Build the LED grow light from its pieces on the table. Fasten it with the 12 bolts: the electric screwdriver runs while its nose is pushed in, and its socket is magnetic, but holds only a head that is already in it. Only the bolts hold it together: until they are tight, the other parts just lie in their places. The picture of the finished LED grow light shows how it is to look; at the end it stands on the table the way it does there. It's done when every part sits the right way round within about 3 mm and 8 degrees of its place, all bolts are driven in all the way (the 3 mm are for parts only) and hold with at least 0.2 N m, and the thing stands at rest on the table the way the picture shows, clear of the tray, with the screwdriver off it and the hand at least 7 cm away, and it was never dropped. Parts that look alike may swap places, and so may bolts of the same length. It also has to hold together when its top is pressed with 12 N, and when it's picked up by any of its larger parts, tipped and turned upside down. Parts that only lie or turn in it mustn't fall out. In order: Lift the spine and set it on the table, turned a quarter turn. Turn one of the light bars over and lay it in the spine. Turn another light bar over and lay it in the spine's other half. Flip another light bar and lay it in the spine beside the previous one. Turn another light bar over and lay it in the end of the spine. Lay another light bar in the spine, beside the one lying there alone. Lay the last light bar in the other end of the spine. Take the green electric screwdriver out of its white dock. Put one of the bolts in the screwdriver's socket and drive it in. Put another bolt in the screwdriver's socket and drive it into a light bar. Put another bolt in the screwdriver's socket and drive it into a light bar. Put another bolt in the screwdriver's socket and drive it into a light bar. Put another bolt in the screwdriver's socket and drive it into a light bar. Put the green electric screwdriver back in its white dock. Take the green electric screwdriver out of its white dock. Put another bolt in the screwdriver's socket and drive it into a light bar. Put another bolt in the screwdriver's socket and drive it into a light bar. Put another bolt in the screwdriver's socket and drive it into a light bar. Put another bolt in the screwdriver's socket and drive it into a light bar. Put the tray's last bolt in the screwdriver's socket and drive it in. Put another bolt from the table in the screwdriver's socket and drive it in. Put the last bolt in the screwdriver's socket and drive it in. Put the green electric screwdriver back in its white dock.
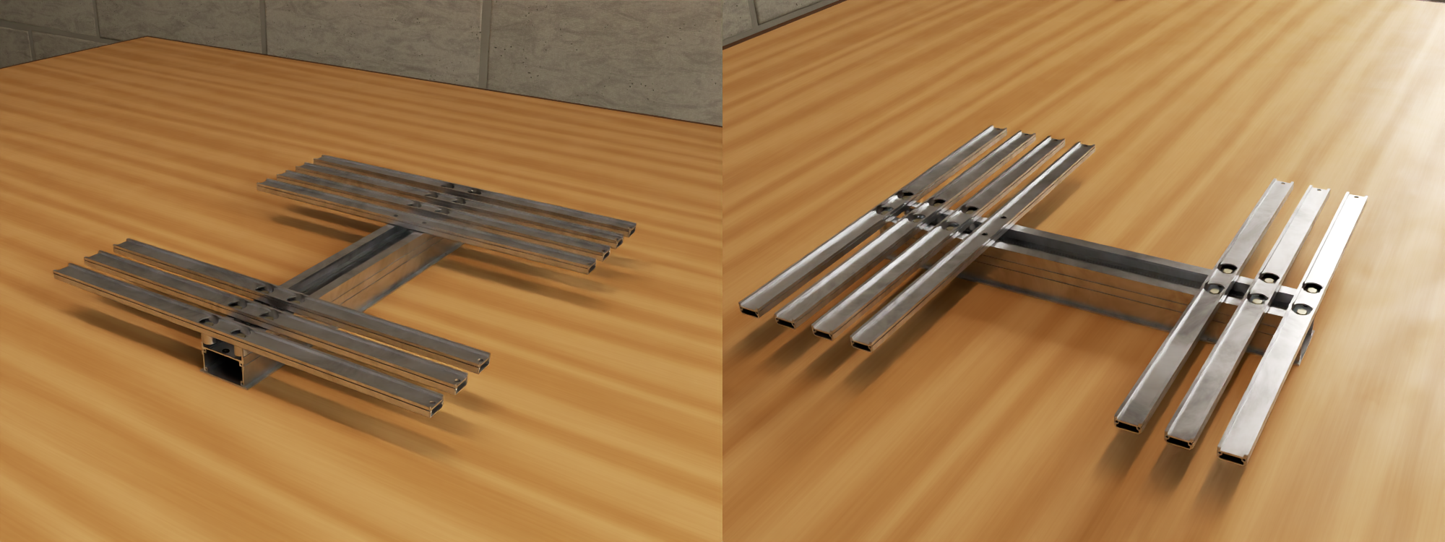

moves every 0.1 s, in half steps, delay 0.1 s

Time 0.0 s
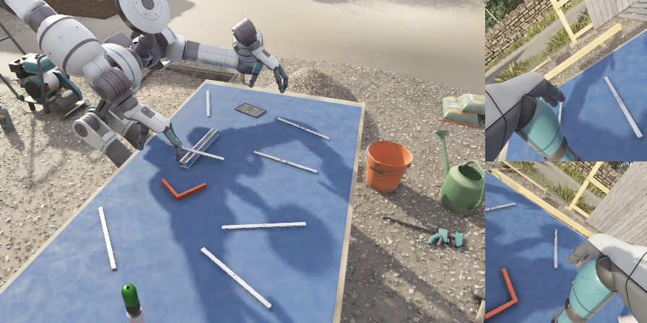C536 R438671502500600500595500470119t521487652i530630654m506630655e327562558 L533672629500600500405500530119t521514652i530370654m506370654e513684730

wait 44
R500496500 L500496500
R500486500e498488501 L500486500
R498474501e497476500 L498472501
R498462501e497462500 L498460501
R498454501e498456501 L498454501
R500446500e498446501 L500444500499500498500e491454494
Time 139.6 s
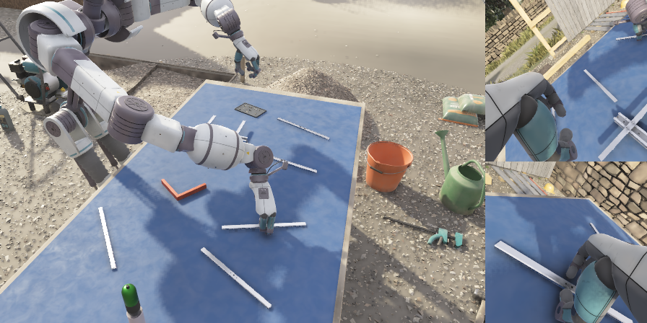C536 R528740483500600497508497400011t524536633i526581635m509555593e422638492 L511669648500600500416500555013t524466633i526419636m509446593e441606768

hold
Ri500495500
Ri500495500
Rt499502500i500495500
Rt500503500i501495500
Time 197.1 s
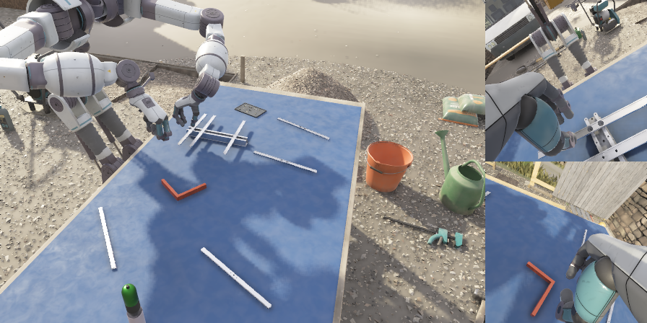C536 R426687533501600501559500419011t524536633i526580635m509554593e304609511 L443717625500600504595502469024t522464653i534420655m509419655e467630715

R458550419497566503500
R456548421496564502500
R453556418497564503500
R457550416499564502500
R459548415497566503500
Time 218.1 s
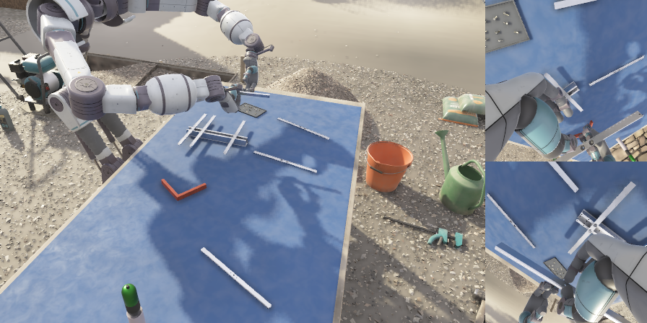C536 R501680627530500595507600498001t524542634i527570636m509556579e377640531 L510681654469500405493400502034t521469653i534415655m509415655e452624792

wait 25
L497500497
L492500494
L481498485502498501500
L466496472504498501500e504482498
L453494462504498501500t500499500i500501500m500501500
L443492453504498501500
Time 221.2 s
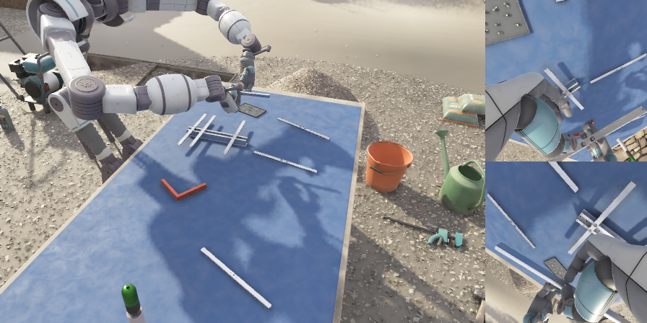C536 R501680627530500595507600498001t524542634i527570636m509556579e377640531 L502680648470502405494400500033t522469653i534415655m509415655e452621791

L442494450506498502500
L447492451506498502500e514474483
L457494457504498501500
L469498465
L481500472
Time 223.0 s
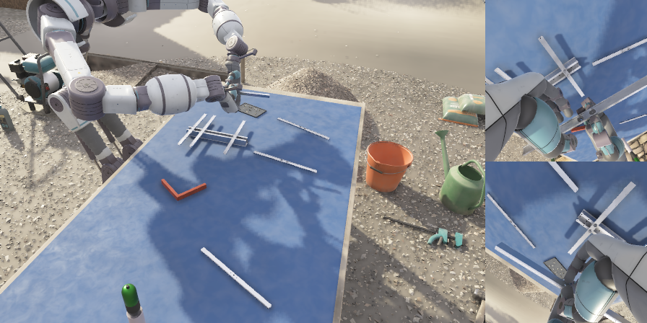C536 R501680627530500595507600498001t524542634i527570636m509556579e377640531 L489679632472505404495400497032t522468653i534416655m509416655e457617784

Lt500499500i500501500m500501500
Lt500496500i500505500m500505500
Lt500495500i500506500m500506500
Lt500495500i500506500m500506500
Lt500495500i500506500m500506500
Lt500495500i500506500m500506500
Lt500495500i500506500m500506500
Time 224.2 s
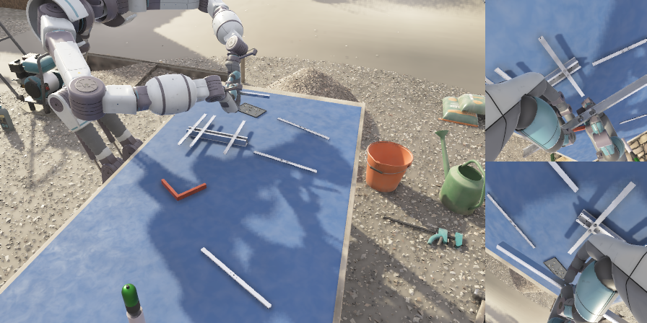C536 R501679627530500595507600498001t524542634i527570636m509556579e377640531 L489679632472505404495400497011t522459653i534428655m509428655e457617784

Li499508498m499507498
Lm500507497
hold
Li498508497
hold
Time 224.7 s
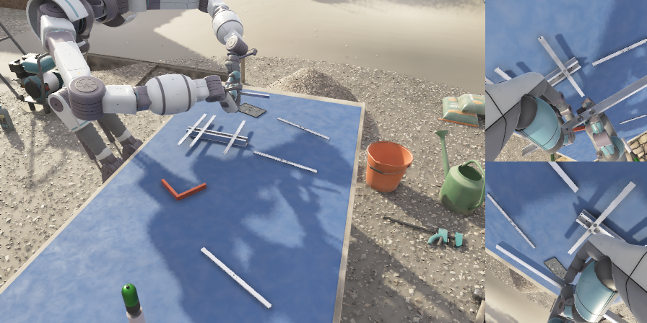C536 R501680627530500595507600498001t524542634i527570636m509556579e377640531 L489679632472505404495400497010t522459653i534428655m509428654e457617784

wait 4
Rt500504498i501496498
Rt500501499i500499499
Rt500499500i500501500
hold
Rt500499500i500502500
Rt500498500
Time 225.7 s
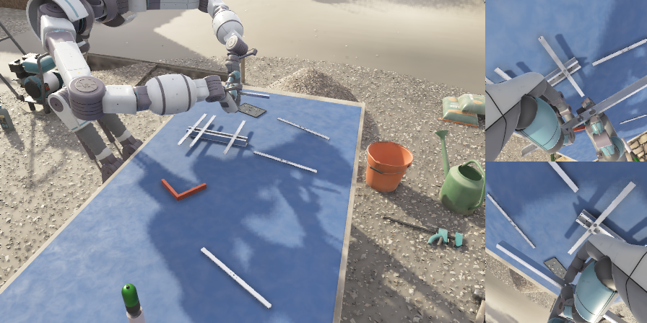C536 R501679627530500595507600498002t524541634i527571636m509556579e377640531 L489679632472505404495400497010t522459653i533428655m509428654e457617784

Rt500496500i499504500
Rt500494500i499508500m500499506
Rt500493500i499509500m500498509 Lt502486496
Rt500497500m500498509
Rm500500507
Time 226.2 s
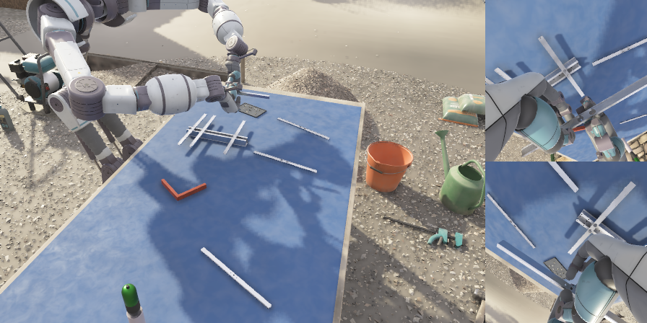C536 R501679627530500595507600498014t524534634i526581636m509554587e377640531 L489679632472505404495400497010t522459653i533428655m509429654e457617784

Rm500500505 Lm499506498
hold
hold
hold
hold
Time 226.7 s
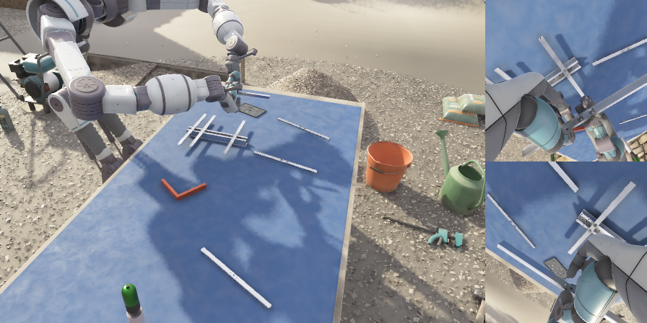C536 R501679627530500595507600498013t524534634i526582636m509554592e377640531 L489679632472505404495400497010t522459653i533428655m509428655e457617784

hold
hold
Lt501486496
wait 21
R498500496 L500500503
R498500490 L502500510
R494500479 L505500519
R491500467 L509498530501502498500
R484500453 L511500534502506494500e489494520
R481500444 L512502536502512488500t501486496
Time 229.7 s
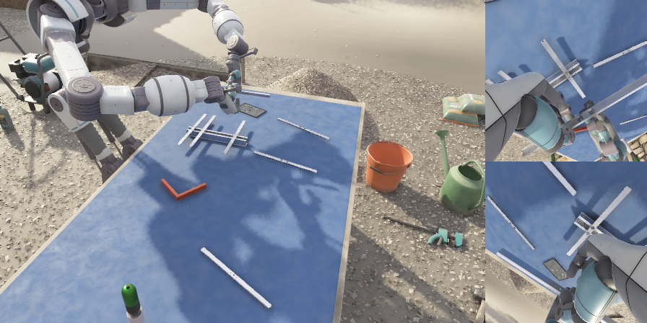C536 R500680622530500595507600498013t524534634i526582636m509554592e373640529 L491679637471505404494400496010t522459653i533428655m509428655e455617787

R476504437497496497500 L508504525502520478500
R472512433492492494500e465490479 L506508512504528470500
R467516437484484487500 L501508498505536463500
R461520437477478481500 L499508489506542458500
R454528442471470476500 L497512485505544455500e518492465
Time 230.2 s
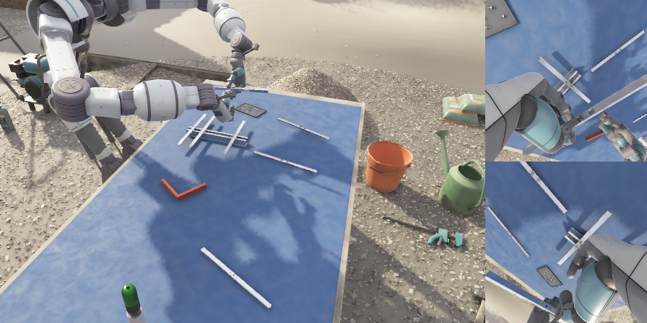C536 R491683605521508597515598489013t524534634i526582636m509554592e364638524 L491682641450519416466406498010t522459653i533428655m509428655e456617785

R447532444465464474500 L497510482504544454500
R445536447462462471500 L494510482504544454500
R444538449460460470500 L494508482505544453500
R445538450461460468500 L494508482505544453500e515480469
R445538450460460467500 L491508482507544454500
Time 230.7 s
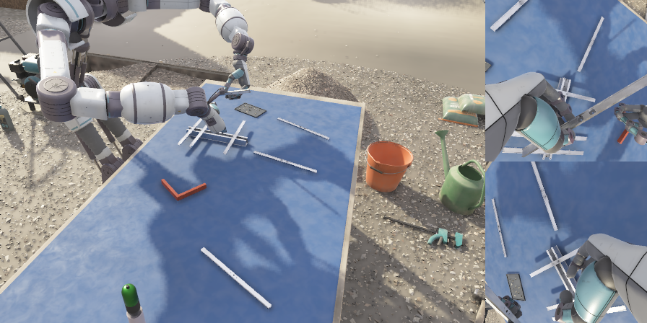C536 R478692592497534594543585470013t524534634i526582636m509554592e355635519 L489685638435544438436424513010t522459653i533428655m509428655e460614777

R444540449458462469500e454480481 L490510484505544455500
R442538450460462470500 L490508484505544455500
R443536453462462471500 L488510483504544454500
R443536453462462471500 L487510481505544453500
R447534457466466472500 L487510481505544453500e509478476
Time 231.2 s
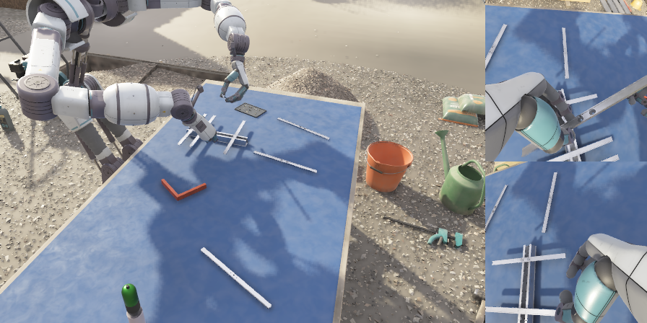C536 R461704577482569570577554466013t524534634i526582636m509554592e341631515 L487689635441575468421455542010t521459653i533428655m509428655e463610770

R454530465472472477500 L485508483505544455500
R468522476480480484500 L484512485505544455500
R481512485486486489500 L487512484505544455500
R491506492491492495500 L484514485504544454500e506482479
L483514486504544454500
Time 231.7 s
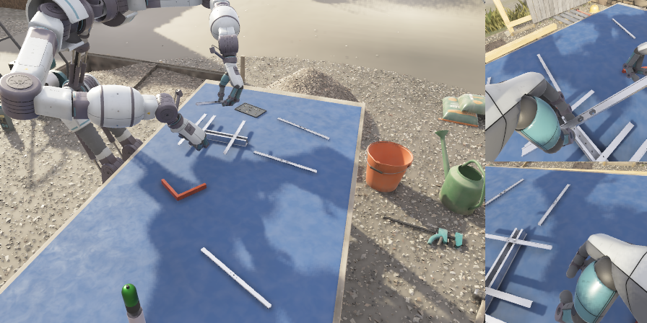C536 R454710571482582554588537472013t524534634i526582636m509554592e333630513 L485693632465593489429481567010t521459653i533428655m509428655e465606765

R498500499500500500500 L483512486504546457500
L484512485503548461500
R500500500 L486516486501550470500e504492485
L486518489501552477500
L490516490499554486500e503472477
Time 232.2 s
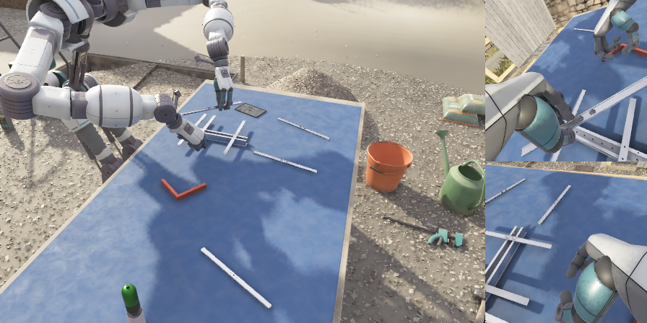C536 R454710571482583553589537472013t524534634i526582636m509554592e333630513 L482697628497600500464499593010t521459653i533428655m509428655e466604761

L490516490499552494500
L493512489498552499500
L490518490502552501500e504562495
L493514489499552502500e501592498
L492516491500556503500
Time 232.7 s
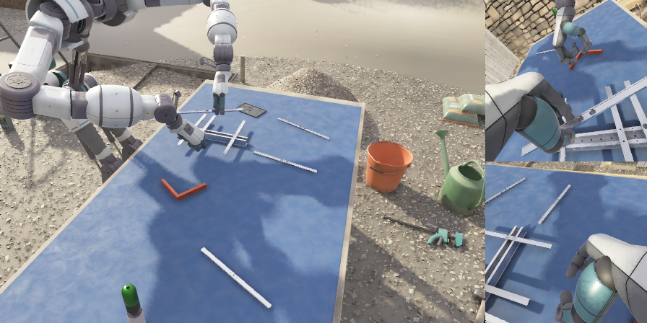C536 R453710571482583553589537472013t524534634i526582636m509554592e333630513 L479701625501600500509500600010t521459653i533428655m509428655e467610757

L493514489499560502500
L490516487502564501500
L490518487502564501500
L491516485502564501500e506536435
L492518488502564501500
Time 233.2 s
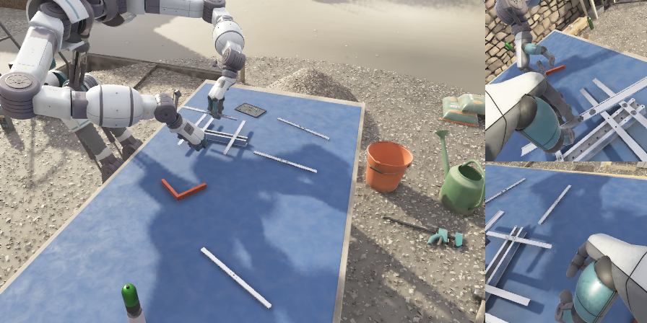C536 R454710571482583553589537472013t524534634i526582636m509554592e333630513 L477705623500600500555500583010t521459653i533428655m509428655e468625746

L490516487503564500500
L490516487503564500500e500516418
L491516485503564500500
L491516485503566500500e498506413
L490520487503566500500
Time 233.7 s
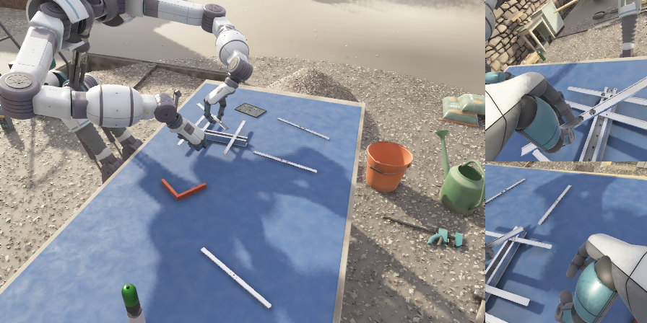C536 R454710571482583553589537472013t524534634i526582636m509554592e333630513 L475709620500600499593501536010t521459653i533428655m509428655e468630727

L492518488503564500500e493502414
L492516488503562500500
L490520490503560497500
L490528490503552497500e489504431
L495530491503542497500
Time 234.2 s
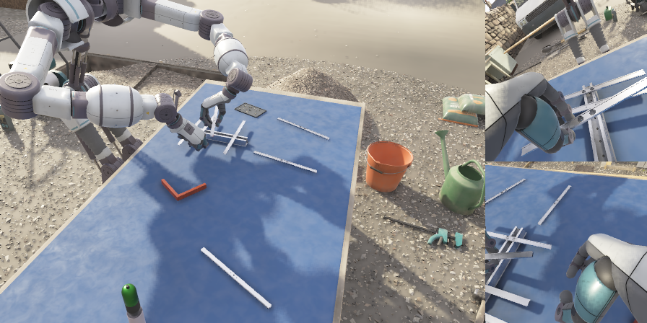C536 R454710571482583553589537472013t524534634i526582636m509554592e333630513 L472715617499600499599501484010t521459653i533428655m509428655e465632708

L499532494504528498500
L498534499504516498500
L500526500501508498500
L500516500
L499510502
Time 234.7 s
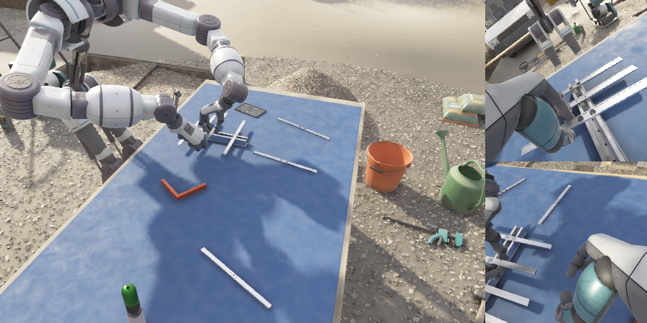C536 R454710571482583553589537472013t524534634i526582636m509554592e333630513 L472722616500600500595500470010t521459653i533428655m509428655e463635702

hold
hold
hold
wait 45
L500504500
L500508500503500500500
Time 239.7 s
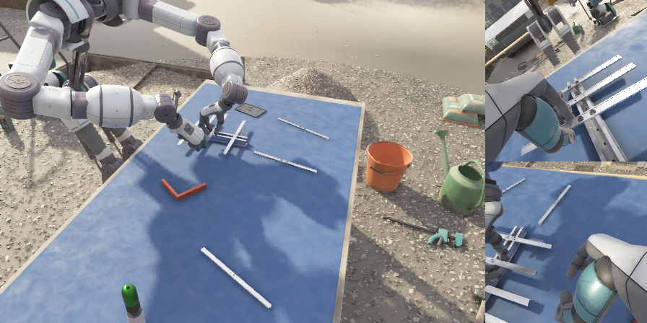C536 R454710571482583553589537472013t524534634i526582636m509554592e333630513 L472723616500600501595500470010t521459653i533428655m509428655e463635702

L500514500504500501500
L500518500504500501500
L500522500504500501500e494506482
L498520499
L500514500503500500500
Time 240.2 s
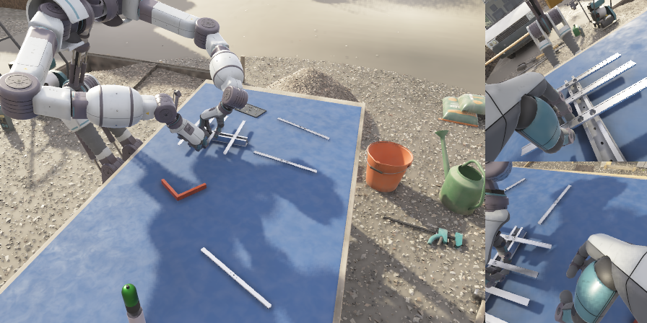C536 R454710571482583553589537472013t524534634i526582636m509554592e333630513 L472727616499600504595502470010t521459653i533428655m509428655e462637698

L500510500
L500508500i499508497
L500506500
L500506500
hold
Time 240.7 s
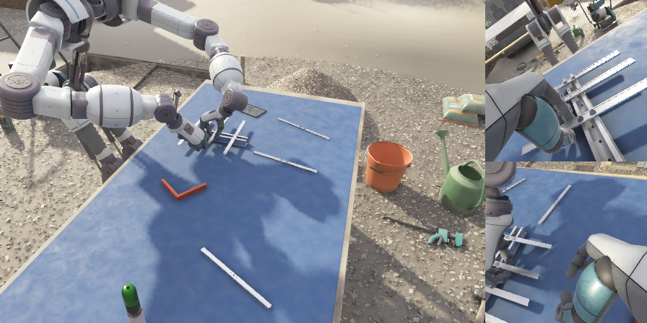C536 R454710571482583553589537472013t524534634i526582636m509554592e333630513 L472729616499600505595502470010t521459653i534429655m509428655e461638698

hold
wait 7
Lt501491498i499505498m500504498
Lt500498500i500501500m500501500
Lt500501500i500499500m500499500
hold
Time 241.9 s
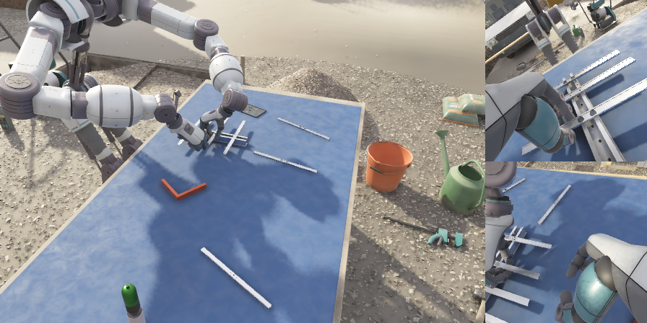C536 R454710571482583553589537472013t524534634i526582636m509554592e333630513 L472729616499600505595502470012t521460654i534428655m509428655e461638698

Li500499500m500499500
Lt500501500i500499500m500499500
Lt500503500i500496500m500496500
Lt500506500i500493500m500493500
Lt500504500
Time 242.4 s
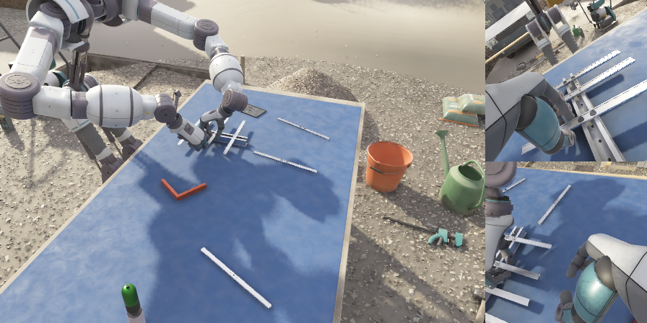C536 R454710571482583553589537472013t524534634i526582636m509554592e333630513 L472729616499600505595502470020t521464653i534423655m509423655e461638698

Lt500501500
hold
Lm500500499
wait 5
L500496500
L500490500
L500480500
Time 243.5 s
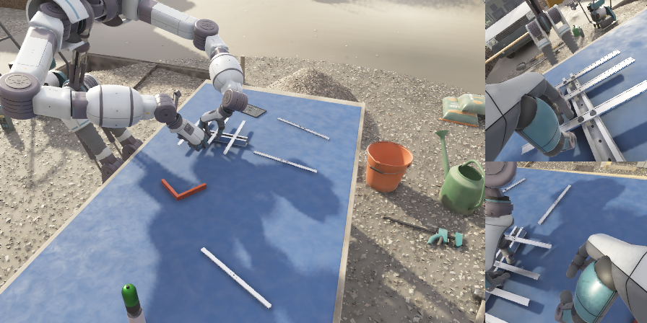C536 R454710571482583553589537472013t524534634i526582636m509554592e333630513 L472729616499600505595502470025t521465653i534420655m509420654e461638698

L500470500
L501458498
L501452498e509470508
L500454500
L499466502
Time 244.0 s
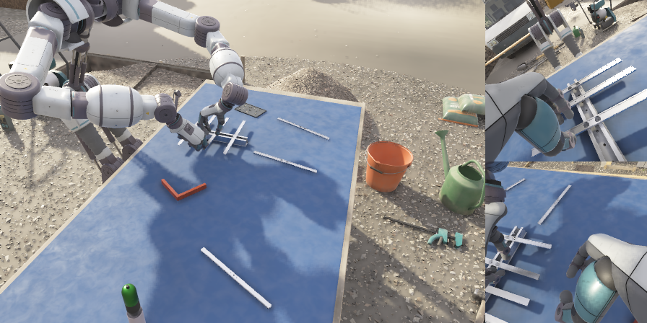C536 R454710571482583553589537472013t524534634i526582636m509554592e333630513 L472718616500600504595502470025t521465653i534420655m509420654e463632700

L500482500
hold
hold
hold
hold
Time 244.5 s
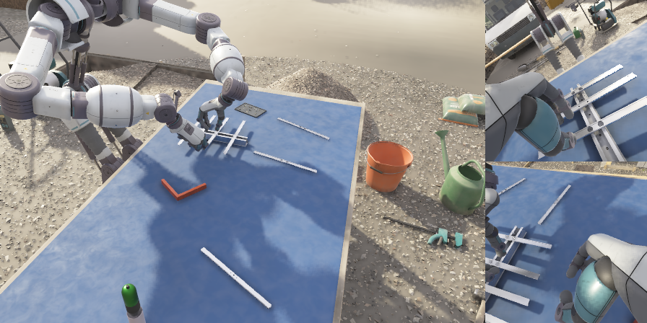C536 R454710571482583553589537472013t524534634i526582636m509554592e333630513 L472716616499600505595502470025t521465653i534420655m509420654e463631700

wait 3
Rm500500501
Rt501496506i499507508m499501508
Rt500481517i501523518m498508531
Rt499465519i503538517m499538554
Rt500464511i507533508m497567549
Rt499474501i507517500m500556526
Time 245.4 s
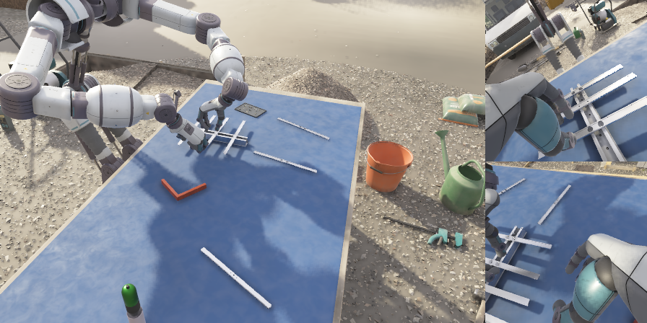C536 R454710571482583553589537472086t524500654i529621655m505591650e333630513 L472716616499600505595502470025t521465653i534420655m509420654e463632700

Rt498488498i505509498m504534504
Rt497493499m503517500
hold
Rm501505500
hold
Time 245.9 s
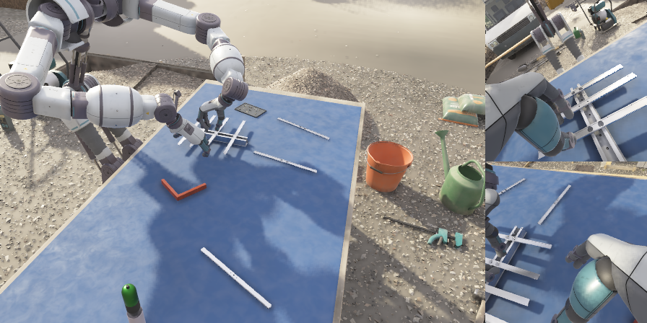C536 R454710571482583553589537472119t521486652i534630653m509630655e333630513 L472716616499600505595502470025t521465653i534420655m509420654e463632700

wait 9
Rt500504501i500498501 Lt500499500i500501500
Rt500508501i500493501m500496500 L500500503500496500500t500496500i500505500m500503500
R500502503t500510501i500490501m500493500 L501500506500492500500t500495500i500506500m500504500
R502504504t500510500i500489500m500490500 L503502513500482500500t500495500m500504500
R502508507t500510500m500489500 L503502518498472499500t500497499i499502499m500501500
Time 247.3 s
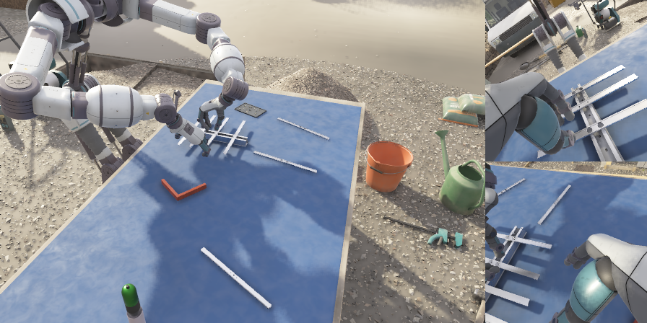C536 R454710571482583553589537472099t521499653i533616655m509621654e333630513 L472716617499600505598502478014t521460653i534426655m509424654e464632703

R502510507t500510500i500494499m500489500 L509504528498458499500t501490497i499505498m500504498e514502565
R502512510t500511500i500493500m500490500 L509504533498448499500t502485495i499508497m500507497
R503512513t500511500i500491500m500490500 L511504540498440499500t501486496
R504514514t500511500i500490500m500489500 L510506542498436499500t501492498e510506608
R504514514t500510500i500489500m500489500e512502502 L510504542497434500500t500498499i499501500m500501500
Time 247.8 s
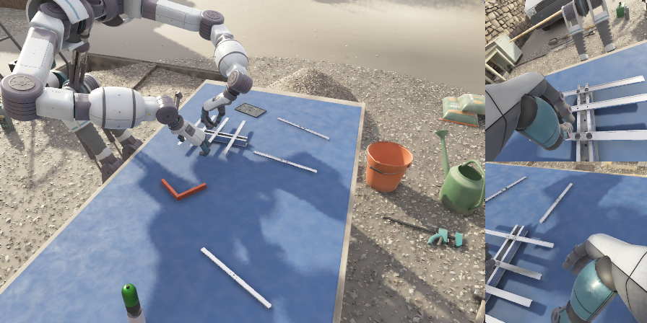C536 R455714574482583553589537472067t521516653i533604655m509604654e335631514 L474718626500600504597499526000t522446649i533432652m509431651e467633724

R506514512t500509500i500489500m500489500 L508504540497434500500t499512504i501494502m500495503
R506512512t500508500i500489500m500490500 L508504540496436499500i501494502e494498611
R504516514t500508500i500490500m500489500 L508506540496436499500t499510503
R503516513t500508500i500490500m500489500 L510506542496434499500
R503516513t500509500i500490500m500489500 L510504542497434500500e485488601
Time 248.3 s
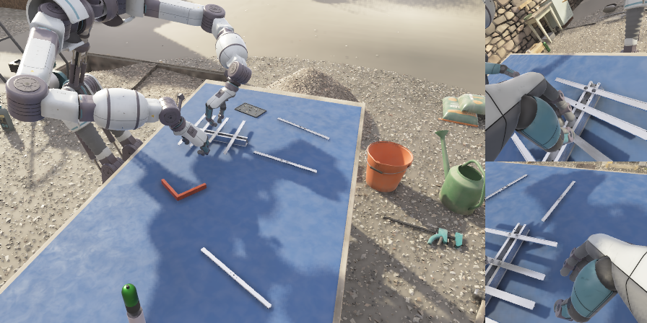C536 R456717577482583553589537472040t521528653i533588655m509588655e338633514 L476719635499600502572499570011t521458653i534426654m509426654e466632750

R503514513t500510500i500489500m500490500 L510504542497436500500
R503514513t500510500i500494500 L510502539497436500500
R504514511t500505500i500494500m500495500 L508506540499436504500e482476576
R506514512t500503500i500495500m500495500 L511504540501438508500
R506514512t500502499i500497499m500498499 L512504539503438513500
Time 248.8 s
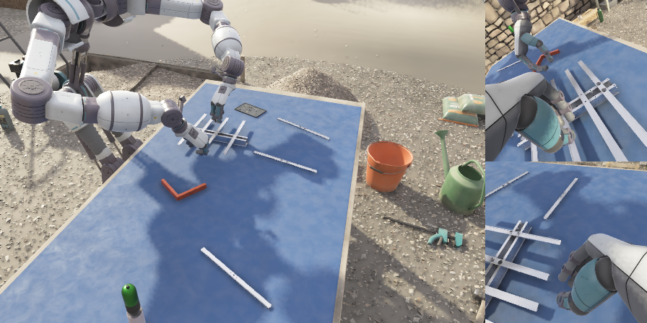C536 R457720580482583553589537472017t521539653i533576655m509576655e340635515 L479720645495600502524500597012t521458653i534426654m509426654e462626770

R503516513t501512497i499494498m500495498 L514506537503440518500e486476545
R502512510t502518494i499491497m499492496 L514506537504440521500
R502510510t502516495 L515506538504440524500
R502508507t501507498i500496499m500496499 L512506539504440524500e488480534
R501506506t499488504i501506502m501506503 L514504540504442524500
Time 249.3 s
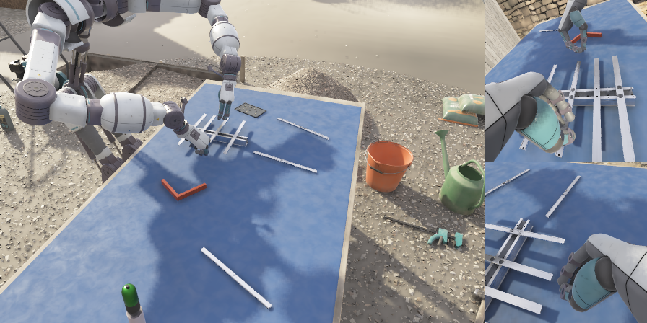C536 R457723583482583553589537472000t523554649i533568653m508568651e342637516 L481721654477597498471495596012t521458653i534426654m509426654e458621780

L511506540504442524500
L511508540505442525500e488482531
Rt499496501m500502501 L513506541505440525500
L513504541505440525500
L511504540504440524500
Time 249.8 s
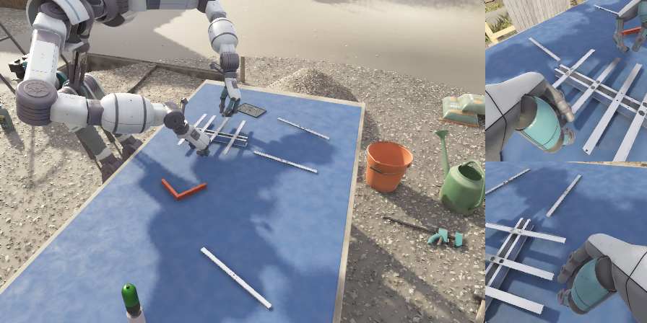C536 R457724583482583553589537472012t521542653i534574654m509574654e342637516 L484722665459590483427479565012t521458653i534426654m509426654e455618788

R502500501 L511506540504442524500e483496530
L508506538505448522500
L508504532505454519500
L507504523504464514500
L505504517502476510500
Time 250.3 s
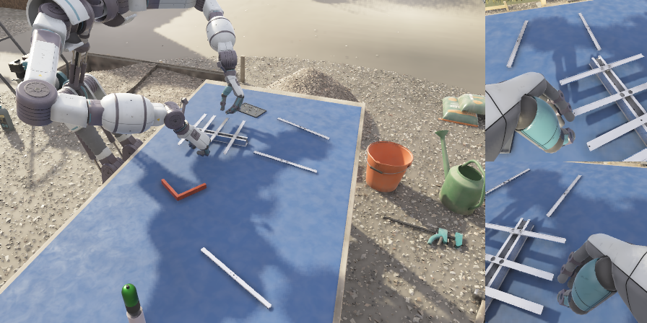C536 R458724583482583553589537472012t521542653i534574654m509574654e342637516 L486723672454583469413464533012t521458653i534426654m509426654e451618795

L502502507502488504500
L500502503
hold
L500500500500500500500
hold
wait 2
